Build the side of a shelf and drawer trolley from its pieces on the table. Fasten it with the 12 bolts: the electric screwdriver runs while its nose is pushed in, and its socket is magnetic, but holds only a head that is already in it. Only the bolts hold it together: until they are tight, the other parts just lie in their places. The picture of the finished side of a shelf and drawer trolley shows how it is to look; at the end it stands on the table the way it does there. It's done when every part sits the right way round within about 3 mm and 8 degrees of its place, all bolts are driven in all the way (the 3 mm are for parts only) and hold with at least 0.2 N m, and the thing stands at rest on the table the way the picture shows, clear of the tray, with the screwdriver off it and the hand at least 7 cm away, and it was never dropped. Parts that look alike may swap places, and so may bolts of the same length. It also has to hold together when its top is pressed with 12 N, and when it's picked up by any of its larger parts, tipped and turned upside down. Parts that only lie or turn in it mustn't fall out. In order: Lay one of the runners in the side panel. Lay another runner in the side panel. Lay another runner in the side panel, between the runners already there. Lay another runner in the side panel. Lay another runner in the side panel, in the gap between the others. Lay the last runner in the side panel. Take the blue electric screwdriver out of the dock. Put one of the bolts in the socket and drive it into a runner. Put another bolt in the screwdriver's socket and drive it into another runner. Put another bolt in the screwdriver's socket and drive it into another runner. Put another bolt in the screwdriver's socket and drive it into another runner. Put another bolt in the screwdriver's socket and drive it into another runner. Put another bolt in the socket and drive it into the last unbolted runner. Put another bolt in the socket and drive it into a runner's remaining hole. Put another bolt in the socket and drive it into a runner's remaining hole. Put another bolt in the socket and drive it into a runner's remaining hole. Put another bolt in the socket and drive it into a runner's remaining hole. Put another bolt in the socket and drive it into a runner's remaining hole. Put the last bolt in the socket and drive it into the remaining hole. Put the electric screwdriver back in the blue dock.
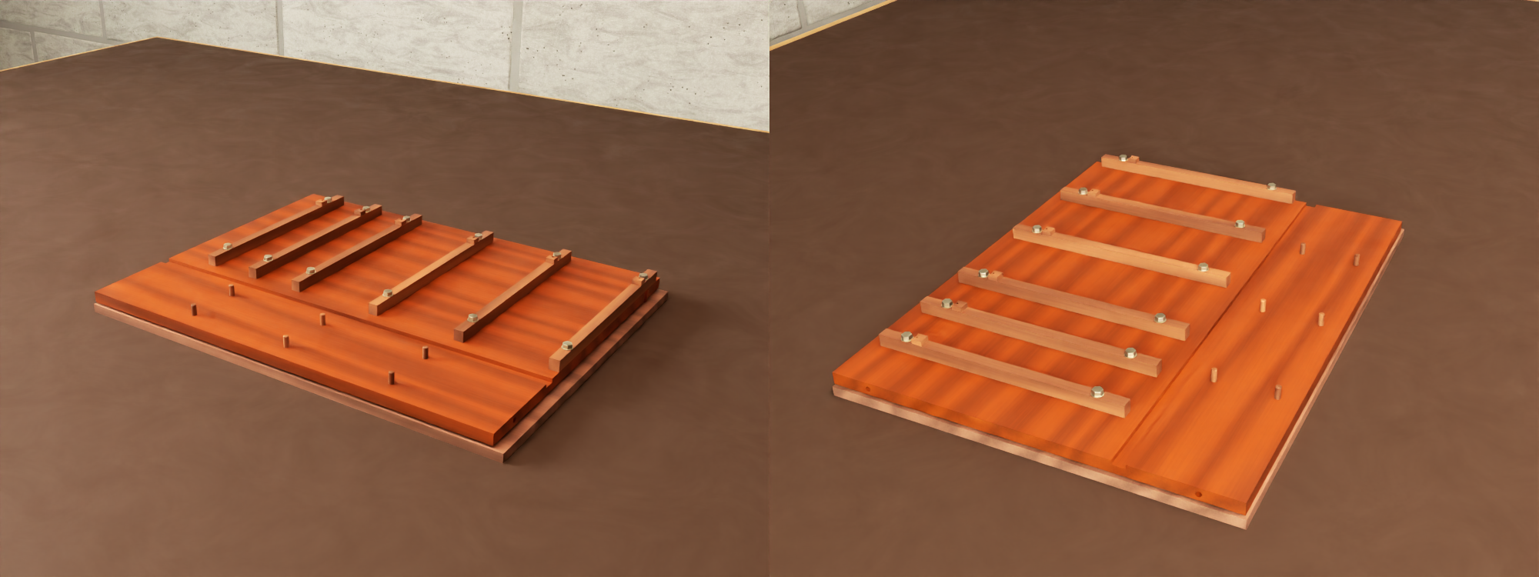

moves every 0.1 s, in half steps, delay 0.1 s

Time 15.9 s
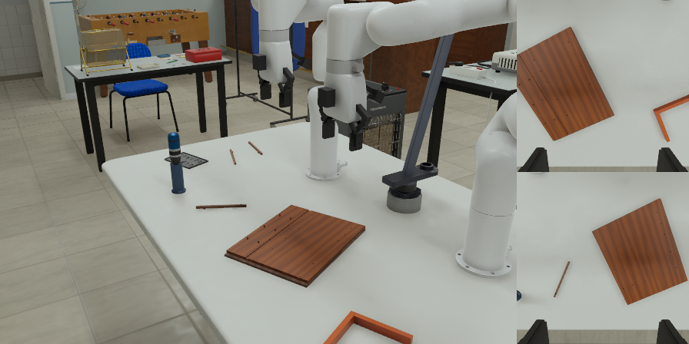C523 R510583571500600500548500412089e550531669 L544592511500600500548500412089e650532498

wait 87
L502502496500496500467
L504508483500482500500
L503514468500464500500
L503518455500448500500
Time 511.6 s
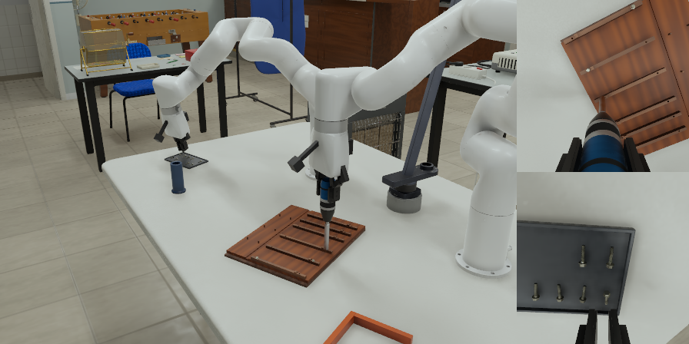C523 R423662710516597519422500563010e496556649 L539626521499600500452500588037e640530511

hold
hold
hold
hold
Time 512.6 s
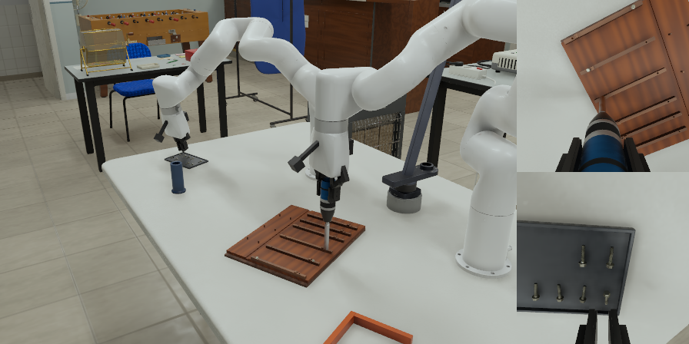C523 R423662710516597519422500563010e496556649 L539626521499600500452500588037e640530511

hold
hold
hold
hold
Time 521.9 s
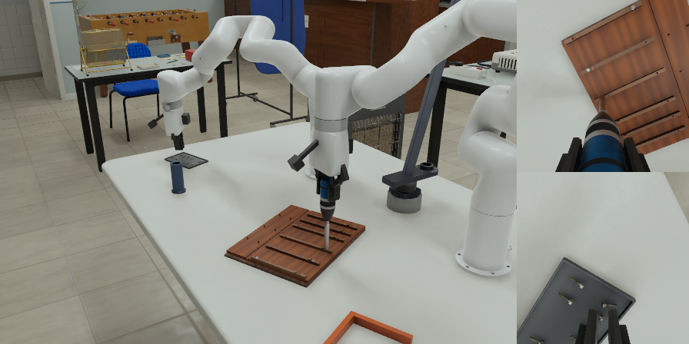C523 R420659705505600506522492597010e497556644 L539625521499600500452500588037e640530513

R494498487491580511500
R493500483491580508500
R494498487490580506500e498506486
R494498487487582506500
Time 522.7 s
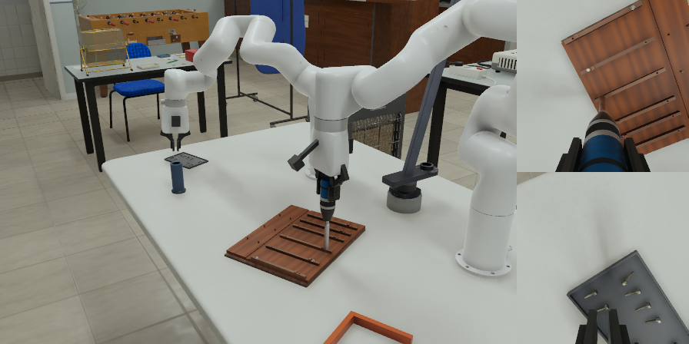C523 R417658699492599492599509514010e497556640 L539625521499600500452500588037e640530513

R494498487480582499500
R494498490482580497500e498504491
R494502487482576497500
R497508487482566497500
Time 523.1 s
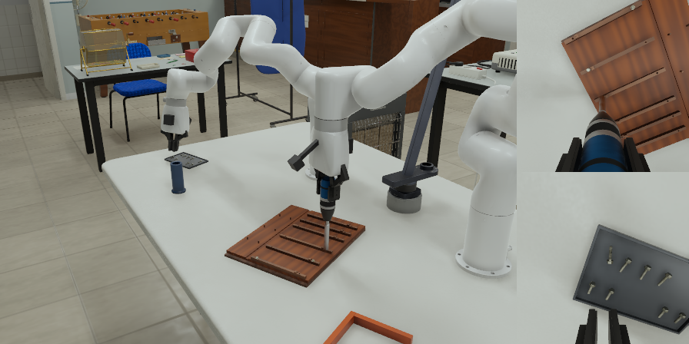C523 R416657696486598486589506455010e497556639 L539625521499600500452500588037e640530513

R499520496489540499500
R500530497496514498500
R502526496499502498500
hold
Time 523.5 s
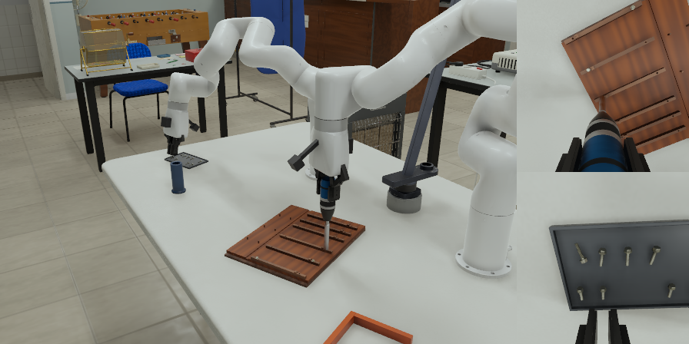C523 R416661694483597482571499429010e496558639 L539625521499600500452500588037e640530513

hold
hold
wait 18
R500502500
R498506501
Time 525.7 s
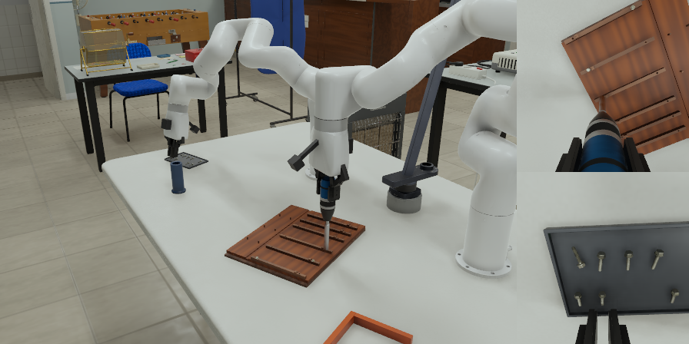C523 R416662694482597482571500429010e496558639 L539625521499600500452500588037e640530513

R498510501
R500510500
R500508500
R501508502
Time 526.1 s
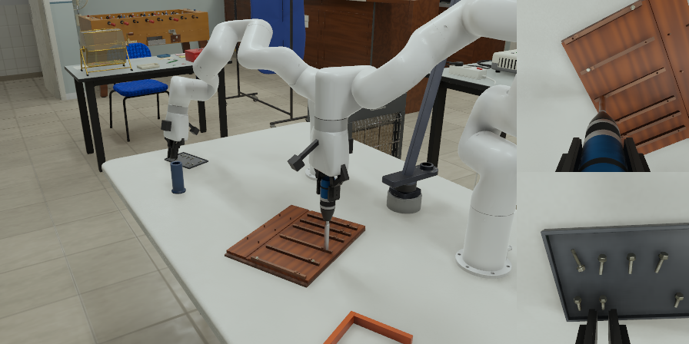C523 R415664694482597482571500429010e495559639 L539625521499600500452500588037e640530513

R501508502
R500506500
R500504500
R500502500
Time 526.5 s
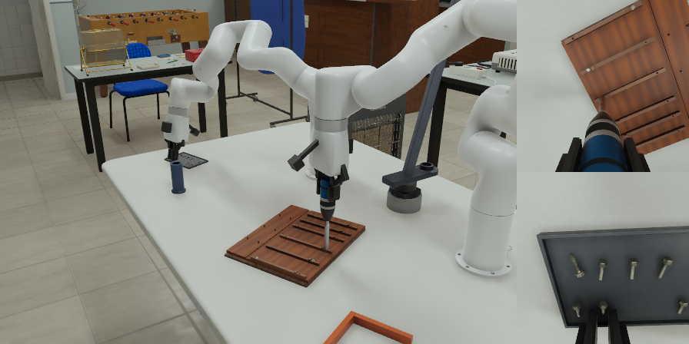C523 R415665695482597482571500429010e494560639 L539625521499600500452500588037e640530513

R500504500
hold
R500504500
R500500500 L500498500
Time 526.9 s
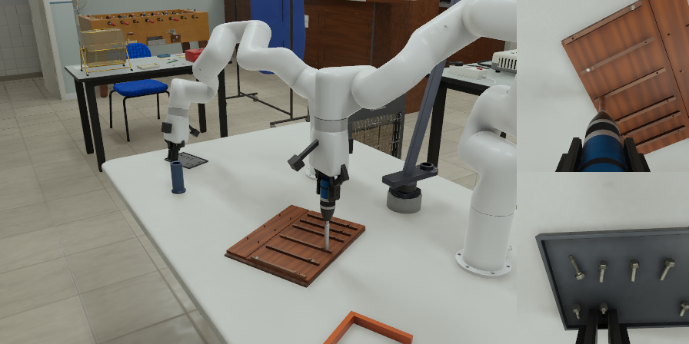C523 R415666695482597482571500429010e494560639 L539625521499600500452500588037e640530513

hold
hold
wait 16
R500500500500500500490
hold
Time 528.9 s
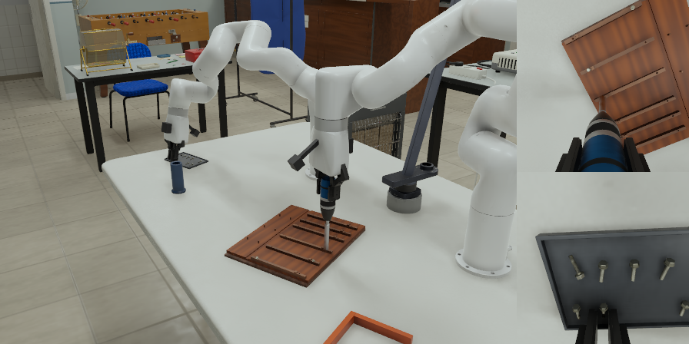C523 R415666695482597482571500429010e494560639 L539625521499600500452500588037e640530513

hold
hold
hold
hold
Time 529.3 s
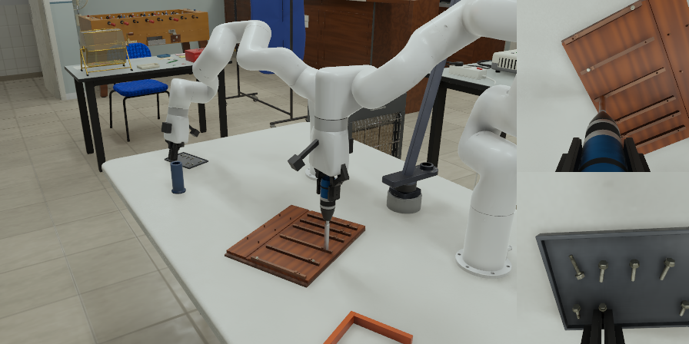C523 R415666695482597482571500429002e494560639 L539625521499600500452500588037e640530513

hold
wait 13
R500486500
R502464499500498500500
R503446492501486502500
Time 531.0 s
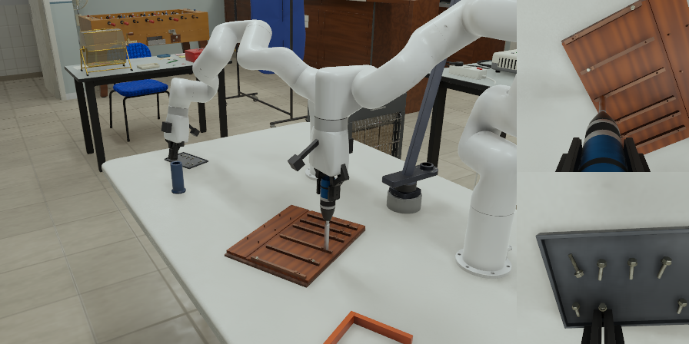C523 R415662694482597482571500430002e496558639 L539625521499600500452500588037e640530513

R510444481503470500500
R516444467503456500500
R519438462503448500500
R525444459502442499500
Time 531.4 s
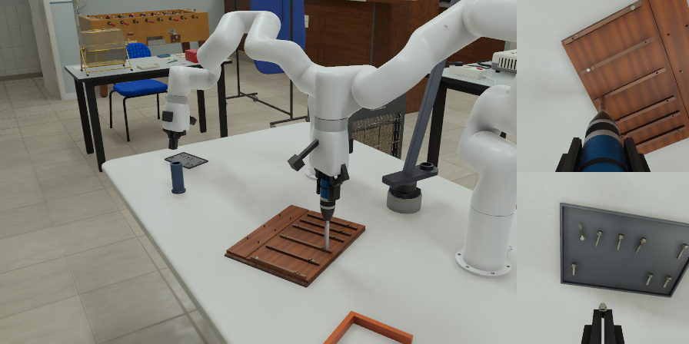C523 R418652690486597480586502448002e501553638 L539625521499600500452500588037e640530513

R529452451500440500500
R530454444501440502500
R529458442500442503500e543470497
R529462442498442501500
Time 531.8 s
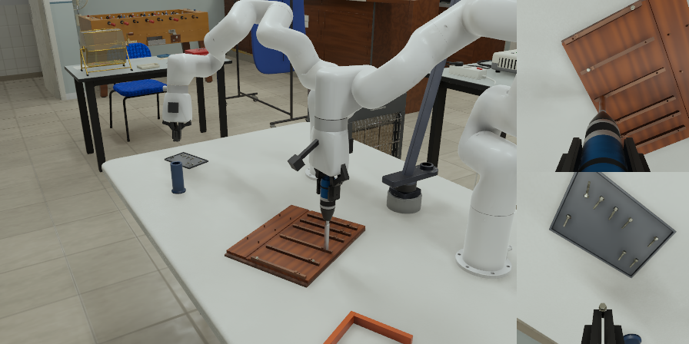C523 R424641679493597477599504489002e510544639 L539625521499600500452500588037e640530513

R529462442496442501500
R529460442495442504500
R529462442495442504500
R529464439494442505500
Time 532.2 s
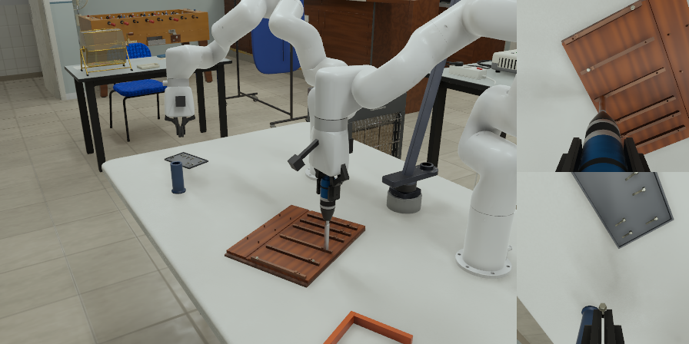C523 R430633667501596474595507531002e519539640 L539625521499600500452500588037e640530513

R531470435493442504500
R534480436491442505500
R534486436490442506500
R535492437488444505500
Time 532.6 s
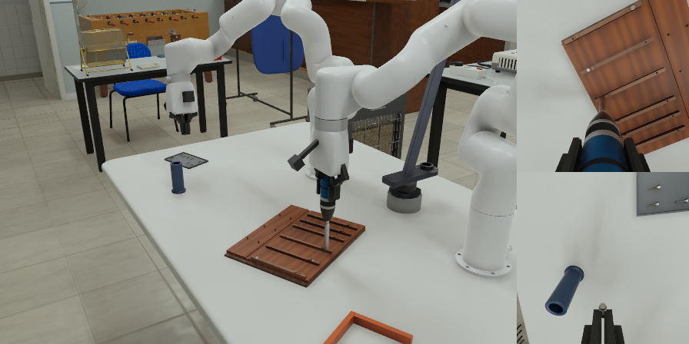C523 R437627652510595470569515571002e529533645 L539625521499600500452500588037e640530513

R535494434488444508500
R540498433487444509500
R540500433487446509500
R540500430485444508500
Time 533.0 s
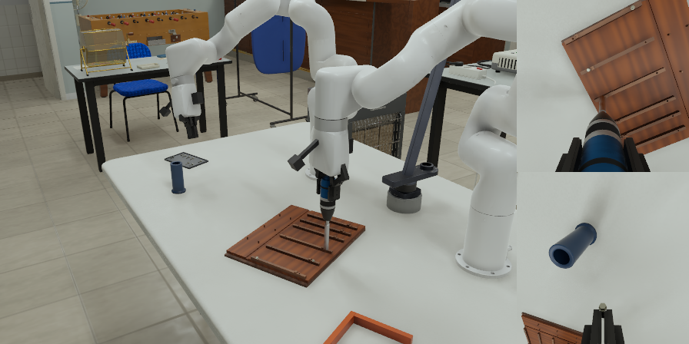C523 R444627639516593468538524589002e534532647 L539625521499600500452500588037e640530513

R537500430484444509500
R535500431484446509500
R535498431482448510500
R537500433481448512500
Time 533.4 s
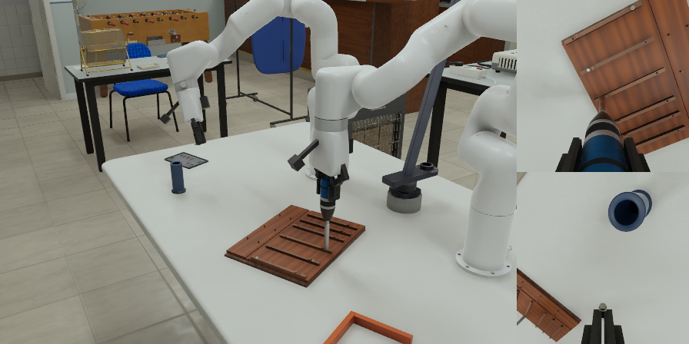C523 R452627624524591465498536593002e537531649 L539625521499600500452500588037e640530513

R537504433480448510500
R534508433480448510500
R532508434478448511500
R531512435477448513500
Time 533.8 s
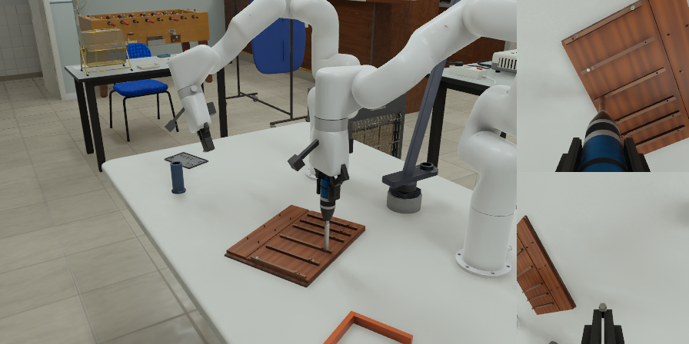C523 R460627610530588463460547578002e538531648 L539625521499600500452500588037e640530513

R534520436475448514500
R537524433475448514500
R531520438475452514500
R532520437474452515500
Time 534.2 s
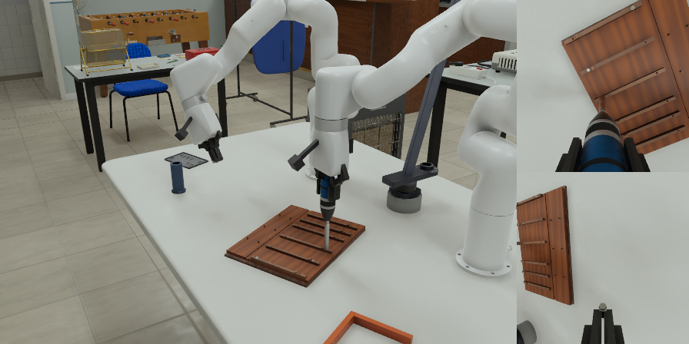C523 R467631596537584460430553548002e537531645 L539625521499600500452500588037e640530513

R534522436472452514500
R532524437471454515500
R535524437471454515500
R536522439469454516500e496508471
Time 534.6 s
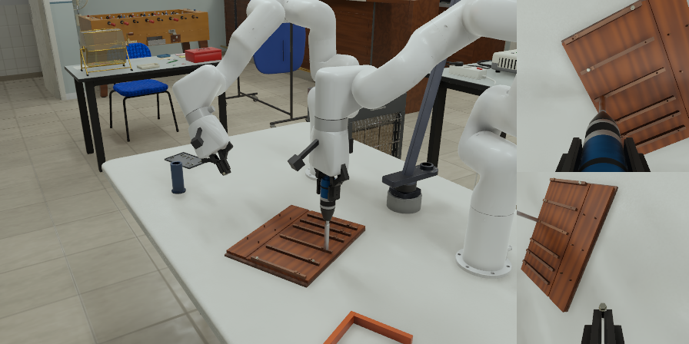C523 R474636582542580457414550509002e535533640 L539625521499600500452500588037e640530513

R538522437469454516500
R534522438468456518500
R531522435468456518500
R534524433466456516500
